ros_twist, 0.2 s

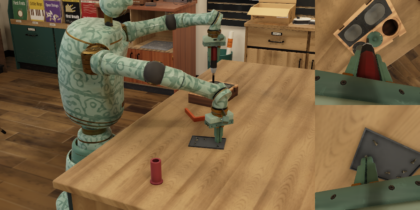R 621 -292 15, -2 5 -100, -88 -48 -1, 2. L 599 241 212, 0 1 -100, -98 -18 0, 31. Base. Camera 593 -1972 855, -12 92 -38, 99 12 -3

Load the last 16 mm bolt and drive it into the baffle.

right_twist: {linear: {x: 0.001, y: -0.001, z: 0.060}, angular: {x: 0.00, y: 0.00, z: 0.00}}
right_gripper: {position: 0.000}
left_twist: {linear: {x: -0.002, y: -0.001, z: -0.017}, angular: {x: 0.00, y: 0.00, z: 0.00}}
left_gripper: {position: 0.018}
cmd_vel: {linear: {x: 0.000, y: 0.000}, angular: {z: 0.00}}
